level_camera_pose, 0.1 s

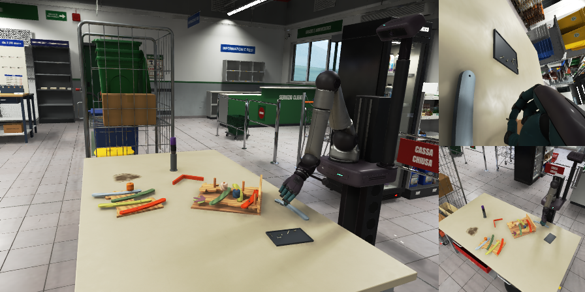R 298 530 1241, -48 87 11, -36 -8 -93, 0, tips 17 41 106, 20 54 107, 6 45 65, -10 42 58, -21 41 53. Base. Camera 573, 1 22 98, 100 -3 0
R575633560452587511464492407000t500500500i500500500m500500500r500500500l500500500 B500500500

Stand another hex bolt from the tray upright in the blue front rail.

R576632567450584522452494412000t500502499i500497498
